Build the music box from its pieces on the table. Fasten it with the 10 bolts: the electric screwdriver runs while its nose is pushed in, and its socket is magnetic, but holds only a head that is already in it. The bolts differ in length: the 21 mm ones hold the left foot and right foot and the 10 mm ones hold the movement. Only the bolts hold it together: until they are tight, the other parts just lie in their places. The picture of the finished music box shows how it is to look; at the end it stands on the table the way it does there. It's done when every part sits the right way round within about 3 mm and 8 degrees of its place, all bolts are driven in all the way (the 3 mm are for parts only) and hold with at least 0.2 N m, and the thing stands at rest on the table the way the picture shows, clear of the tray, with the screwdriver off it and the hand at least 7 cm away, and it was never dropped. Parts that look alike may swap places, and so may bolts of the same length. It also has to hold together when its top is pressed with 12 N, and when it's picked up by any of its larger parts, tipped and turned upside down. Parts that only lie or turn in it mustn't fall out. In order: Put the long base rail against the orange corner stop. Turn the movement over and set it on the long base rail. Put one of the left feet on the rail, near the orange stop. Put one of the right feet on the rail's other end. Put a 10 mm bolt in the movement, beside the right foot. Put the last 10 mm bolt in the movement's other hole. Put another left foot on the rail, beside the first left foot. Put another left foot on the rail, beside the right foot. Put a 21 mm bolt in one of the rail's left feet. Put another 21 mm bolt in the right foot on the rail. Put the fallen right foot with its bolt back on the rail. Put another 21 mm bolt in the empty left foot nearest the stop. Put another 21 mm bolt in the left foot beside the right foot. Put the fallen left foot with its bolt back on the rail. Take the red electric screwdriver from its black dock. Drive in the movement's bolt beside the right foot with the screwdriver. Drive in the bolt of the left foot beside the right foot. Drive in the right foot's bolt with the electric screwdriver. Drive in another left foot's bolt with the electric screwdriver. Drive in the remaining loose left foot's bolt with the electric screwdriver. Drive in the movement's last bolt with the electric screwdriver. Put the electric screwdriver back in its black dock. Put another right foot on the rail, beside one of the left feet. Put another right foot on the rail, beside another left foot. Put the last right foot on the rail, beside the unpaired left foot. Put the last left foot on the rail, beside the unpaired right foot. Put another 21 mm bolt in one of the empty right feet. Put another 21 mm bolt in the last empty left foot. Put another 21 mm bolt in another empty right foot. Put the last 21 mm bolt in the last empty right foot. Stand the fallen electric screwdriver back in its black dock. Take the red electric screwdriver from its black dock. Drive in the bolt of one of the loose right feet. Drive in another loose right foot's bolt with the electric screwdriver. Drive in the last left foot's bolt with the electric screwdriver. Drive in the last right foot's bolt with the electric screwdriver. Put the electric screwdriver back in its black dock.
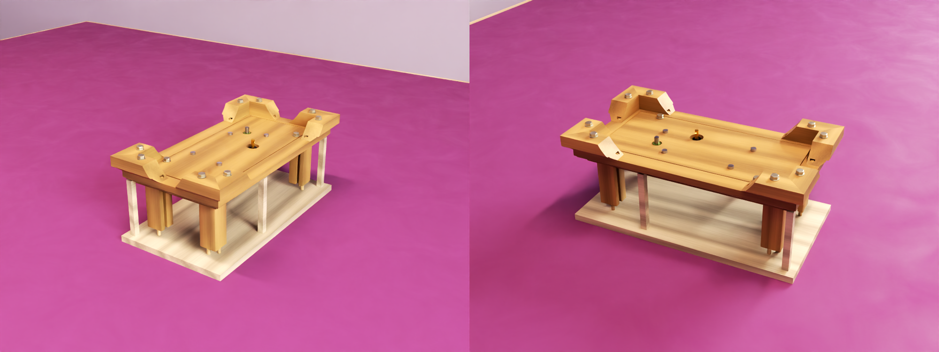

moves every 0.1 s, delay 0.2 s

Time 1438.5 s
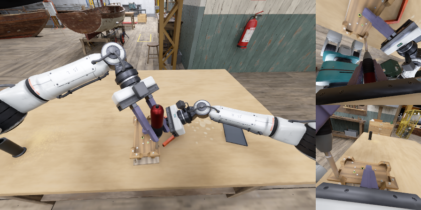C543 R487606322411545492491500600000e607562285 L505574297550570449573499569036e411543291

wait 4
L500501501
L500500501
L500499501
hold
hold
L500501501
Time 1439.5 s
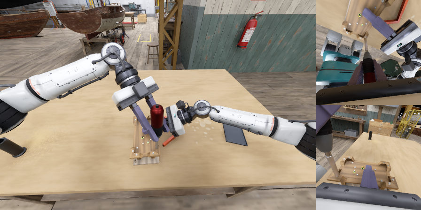C543 R487606322411545492491500600000e607562286 L505574297550570448573499569036e411543291

hold
L500502501
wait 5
L500500501
L499499501
hold
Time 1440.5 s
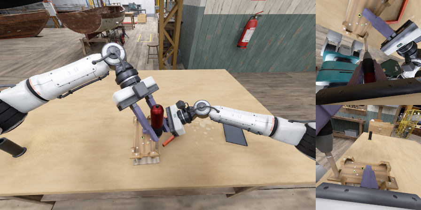C543 R487606322411545492491500600000e607562286 L505574297549570448573499569036e411543291

hold
L500500500
L500501500
L500502501
hold
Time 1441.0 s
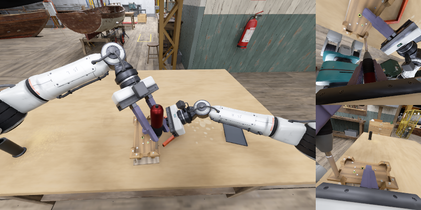C543 R487606322411545492491500600000e607562285 L505574297550570449573499569036e410543291

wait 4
L500501501
L500500501
L500499501
hold
hold
L500501501
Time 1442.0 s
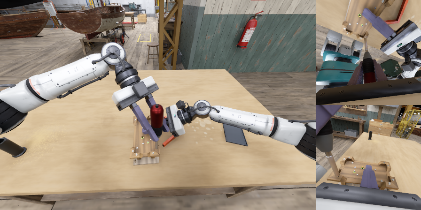C543 R487606322411545492491500600000e607562285 L505574297550570448573499569036e411543291

L500502501
hold
hold
hold
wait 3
L500500501
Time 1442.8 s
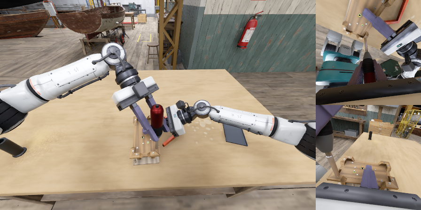C543 R487606322411545492491500600000e607562286 L505574297550570448573499569036e411543291

L500499501
hold
hold
L499501500
L499502500
hold
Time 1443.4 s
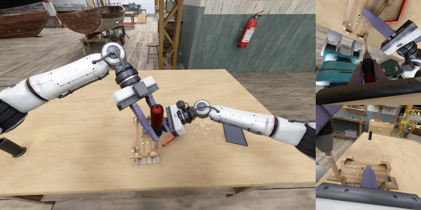C543 R487606322411545492491500600000e607562285 L505574297550570448573499569036e411543291

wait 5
L500501501
L500500501
L500499501
hold
L500500501
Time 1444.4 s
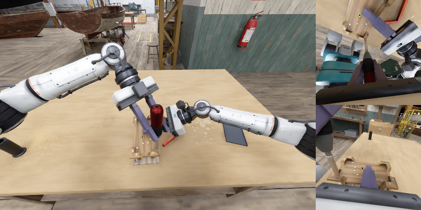C543 R487606322411545492491500600000e607562285 L505574297550570448573499569036e410543291

L500501501
L500502501
hold
hold
hold
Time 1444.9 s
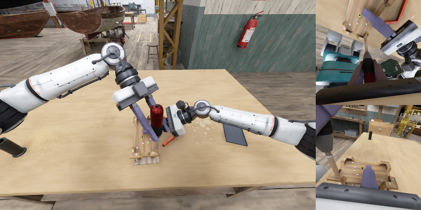C543 R487606322411545492491500600000e607562286 L505574297550570448573499569036e411543291

hold
hold
L500501501
L500500501
L500499501
hold
hold
L500501501
L500502501
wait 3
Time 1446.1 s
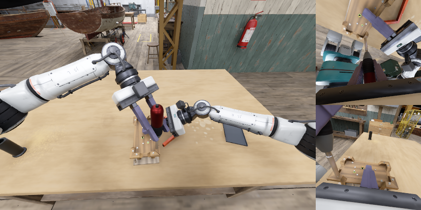C543 R487606322411545492491500600000e607562286 L505574297549570448573499569036e411543291

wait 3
L500500501
L500499501
L500499500
L499499499
L499500499
L500501500
L500502500
